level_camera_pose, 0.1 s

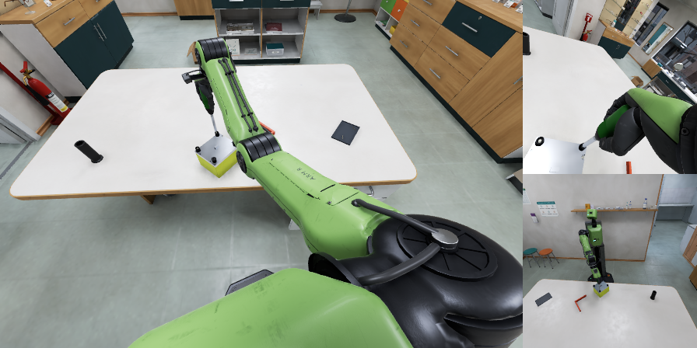R -189 422 593, 1 100 0, -55 1 83, 28, tips 15 24 124, 24 67 125, 6 67 125, -10 43 56. Base. Head -22 56. Camera 1435, 0 83 56, 100 0 0
R453606398501600500445501583028t500500500i500500500m500500500r500500500 B500500500 E500500

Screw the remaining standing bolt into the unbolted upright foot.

R453605398501600500445501584013t504532488i497482494m500486495 E500499
